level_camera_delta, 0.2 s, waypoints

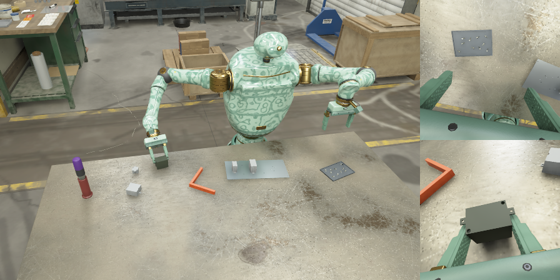R -241 1047 1250, 31 60 -74, -92 0 -39, 58. L 588 811 1216, 0 100 0, -98 0 -20, 110. Base. Camera 1090, 1 59 80, 100 -1 0

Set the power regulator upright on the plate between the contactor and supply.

R499480499503500501486 L500500500 B500500500
